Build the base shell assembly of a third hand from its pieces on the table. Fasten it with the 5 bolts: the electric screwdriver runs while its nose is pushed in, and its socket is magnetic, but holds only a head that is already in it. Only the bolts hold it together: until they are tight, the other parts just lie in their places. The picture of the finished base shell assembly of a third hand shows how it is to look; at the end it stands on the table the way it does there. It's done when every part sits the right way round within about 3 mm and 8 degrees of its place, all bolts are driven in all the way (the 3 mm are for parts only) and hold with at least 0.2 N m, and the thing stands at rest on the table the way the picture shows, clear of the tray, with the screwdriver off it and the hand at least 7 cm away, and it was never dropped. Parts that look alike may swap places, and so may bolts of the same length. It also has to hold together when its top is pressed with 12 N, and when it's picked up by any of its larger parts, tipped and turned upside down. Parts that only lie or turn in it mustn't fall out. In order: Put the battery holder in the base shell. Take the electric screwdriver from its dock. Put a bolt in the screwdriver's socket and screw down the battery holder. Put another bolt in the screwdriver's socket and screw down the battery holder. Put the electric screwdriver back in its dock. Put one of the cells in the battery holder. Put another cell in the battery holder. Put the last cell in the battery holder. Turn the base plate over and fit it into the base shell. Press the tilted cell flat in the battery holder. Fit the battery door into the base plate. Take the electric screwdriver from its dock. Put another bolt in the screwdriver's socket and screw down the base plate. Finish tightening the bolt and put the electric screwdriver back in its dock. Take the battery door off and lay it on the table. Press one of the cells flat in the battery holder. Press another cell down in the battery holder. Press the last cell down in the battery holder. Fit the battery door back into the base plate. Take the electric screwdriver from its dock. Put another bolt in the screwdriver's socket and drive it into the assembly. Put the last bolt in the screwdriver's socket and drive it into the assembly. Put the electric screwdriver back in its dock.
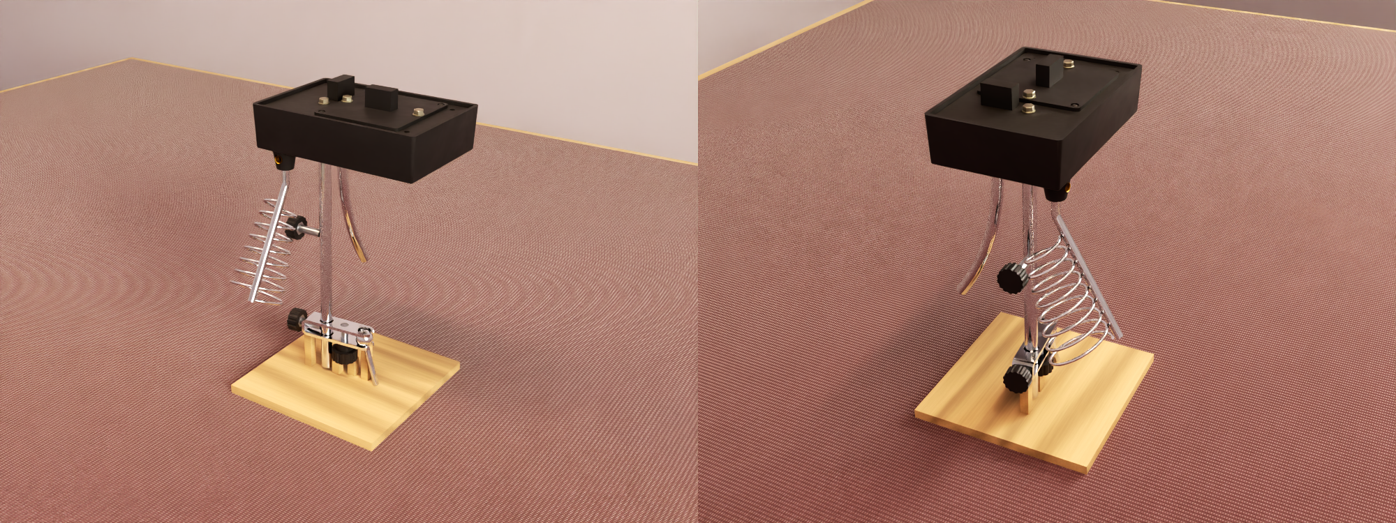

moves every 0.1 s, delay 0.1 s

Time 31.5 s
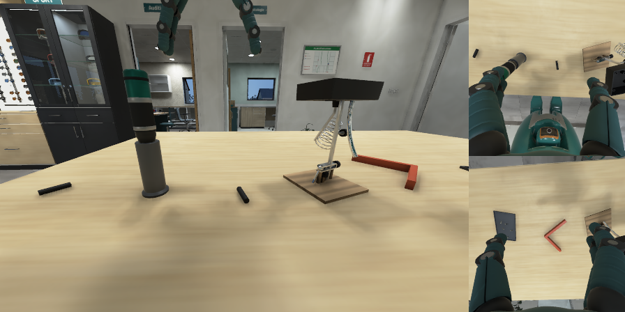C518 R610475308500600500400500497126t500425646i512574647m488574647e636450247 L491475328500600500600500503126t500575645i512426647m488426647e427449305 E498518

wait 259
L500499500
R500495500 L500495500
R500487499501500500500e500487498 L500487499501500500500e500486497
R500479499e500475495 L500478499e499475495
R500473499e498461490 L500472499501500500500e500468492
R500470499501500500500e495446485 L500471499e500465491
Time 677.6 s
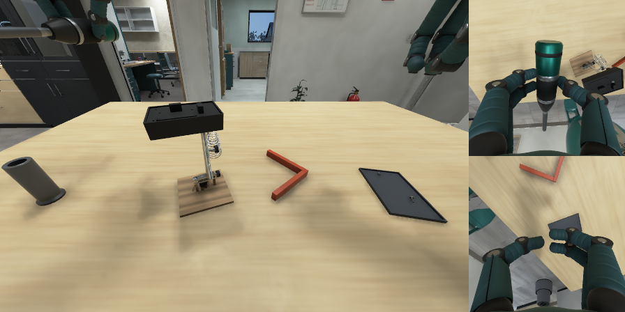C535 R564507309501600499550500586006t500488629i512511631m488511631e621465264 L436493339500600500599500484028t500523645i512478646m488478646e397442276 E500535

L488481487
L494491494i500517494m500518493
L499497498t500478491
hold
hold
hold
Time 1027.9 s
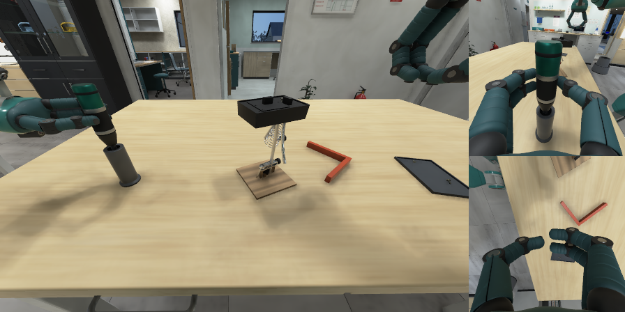C535 R565510309502600499502501600007t500488629i512511631m488511631e621466264 L432528326597509521521500402028t500523645i512478646m488478646e381515239 E500535

hold
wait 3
L499500500
L499502500
L500504500
L501504499
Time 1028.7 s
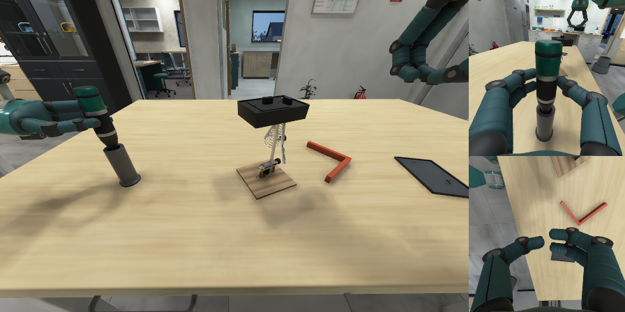C535 R565510309502600499502501600007t500488629i512511631m488511631e621466264 L432529326597510521521500402028t500523645i512478646m488478646e382516240 E500535

L500504499
L499505500
L500505501
L500504501
L500504500
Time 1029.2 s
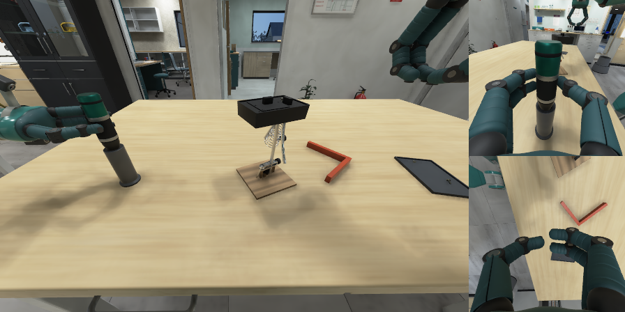C535 R565510309502600499502501600007t500488629i512511631m488511631e621466264 L432532326597509521521500402028t500523645i512478646m488478646e383517240 E500535

L500499500
L500499500
hold
hold
hold
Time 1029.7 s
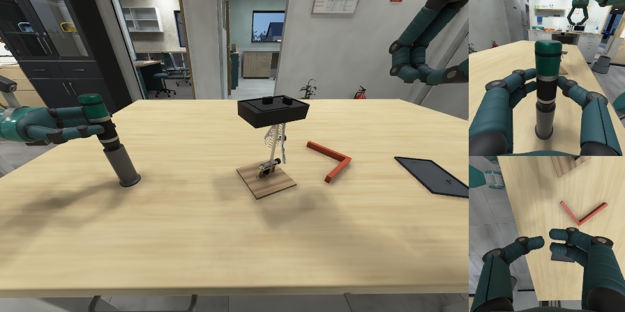C535 R565510309502600499502501600007t500488629i512511631m488511631e621466264 L432532326597510521521500402028t500523645i512478646m488478646e383517240 E500535

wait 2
Lt500480492i500516495
L500500500t500490497i500508498m500508498
Lt500501500i500500501m500500501
Lt500502500i500498500m500498500
Lt500502500i500497500m500497500
Lt500503499i500496499m500496499
Lt500509500i500491500m500491500
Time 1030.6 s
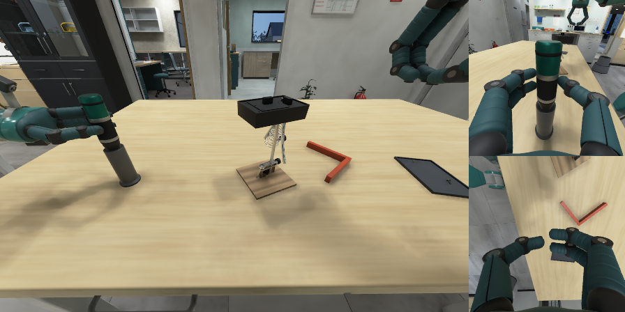C535 R565510309502600499502501600007t500488629i512511631m488511631e621466264 L432532326597509521521500402034t500526645i512475647m488476646e383517240 E500535

Lt500517500i500484500m500483500
Lt500516500i500485500
Li500489500m500489500
Lt500504500
hold
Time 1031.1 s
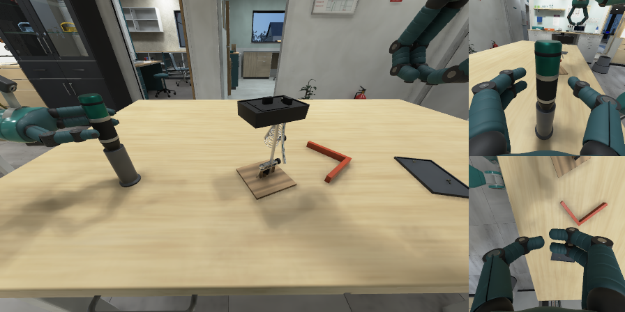C535 R565510309502600499502501600007t500488629i512511631m488511631e621466264 L432532326597510521521500402068t500543645i512459646m488459646e383517240 E500535

hold
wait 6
L494500499
L486499497
L476498495
L468498493
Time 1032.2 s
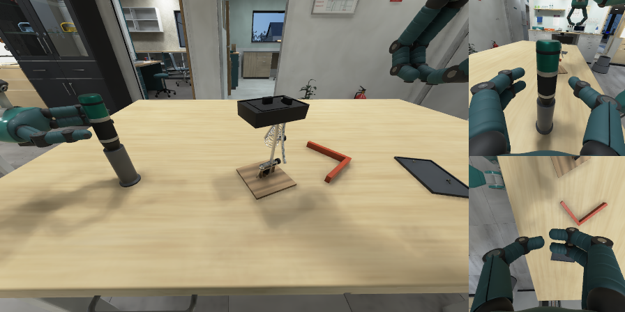C535 R565510309502600499502501600007t500488629i512511631m488511631e621466264 L428532325597509521521500402069t500544645i512458646m488458646e382516240 E500535

L469497493
L475497495
L485498497
L494499499
hold
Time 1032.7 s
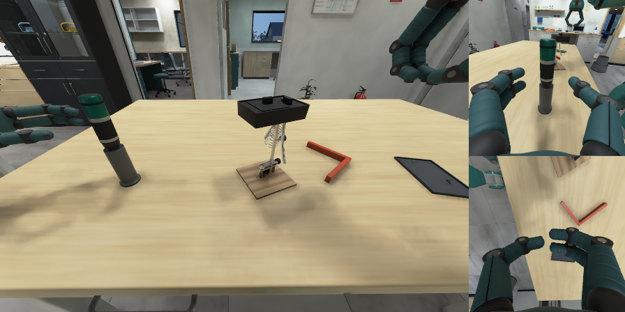C535 R565510309502600499502501600007t500488629i512511631m488511631e621466264 L415531322597509521521500402069t500544645i512458646m488458646e379513239 E500535

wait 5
Lt500497500i500503500m500503500
L501496500502502505500t500495500i500504500m500504500
L503490501506504512500t500486498i500511499m500511499
L504483502509506519500t500476496i500518498m500518498
L505480502512508524500t500501500i500500501m500500501
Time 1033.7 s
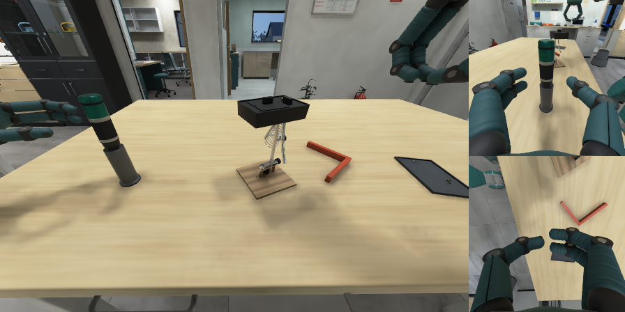C535 R565510309502600499502501600007t500488629i512511631m488511631e621465264 L416530322597514519519503402063t500540645i512460646m488460646e378510240 E500535

L506477502513509526500i500495501e484467504
L507477502513510527500t500513502m500491501
L506477502513510527500
L506477501513510527500
L507476501512511527500
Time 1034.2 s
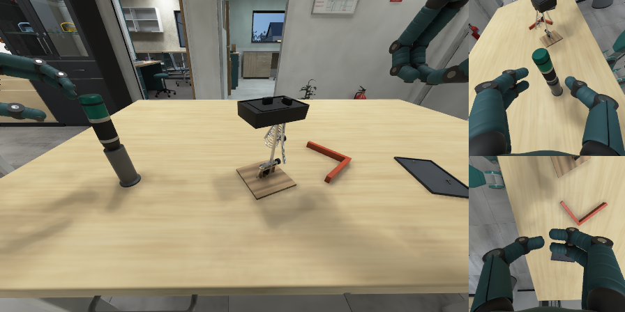C535 R565510309502600499502501600007t500488629i512511631m488511631e621466264 L419518324581557512491532406059t500538645i512463647m488463647e371494242 E500535

L507477501511513527500
L509479502508516526500
L511481502506517526500
L515486503503519525500
L519491504501520525500
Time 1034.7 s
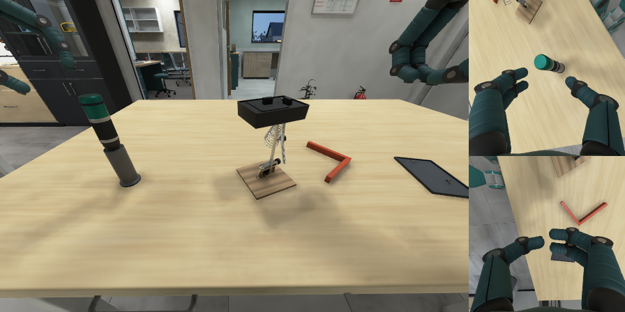C535 R565510309502600499502501600007t500488629i512511631m488511631e621466264 L423507324546588509450534421060t500539645i512463647m488462646e372479252 E500535

L522495505500520524500e526482537
L522497505500519523500e525475532
L517501503500515519500e520476523
L512506501500511513500e513483514
L506507500500506506500
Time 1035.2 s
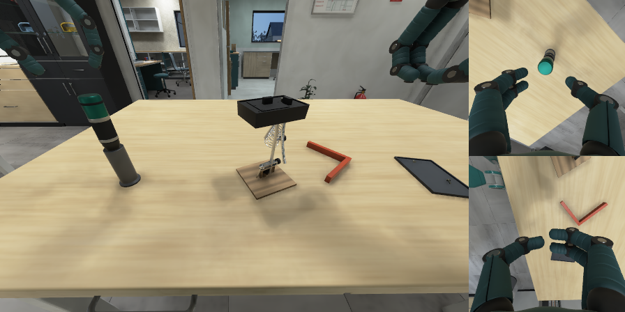C535 R565510309502600499502501600007t500488629i512511631m488511631e621465264 L432505326509600501418507443060t500539645i512462647m488462646e384468270 E500535

hold
L500500501500500500500
L500500500
hold
hold
